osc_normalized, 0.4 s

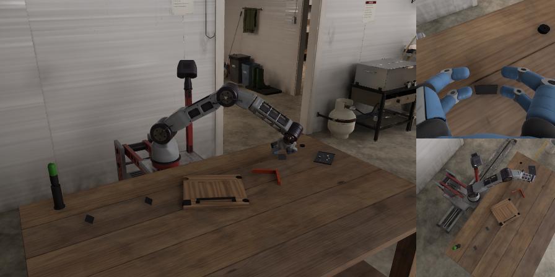R 647 576 48, -62 29 -73, 43 90 0, 48, tips 18 -32 131, 18 32 131, -18 32 131, -18 -31 130. Base. Camera 2031 -683 881, -80 45 -38, 49 87 0

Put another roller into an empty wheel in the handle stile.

[0.109, -0.053, -0.035, 0.270, 0.547, -0.006, 0.24, 0.000, 0.000, 0.000, 0.000, 0.000, 0.000, 0.000, 0.000, 0.000, 0.000, 0.000, 0.000, 0.000, 0.000, 0.000]
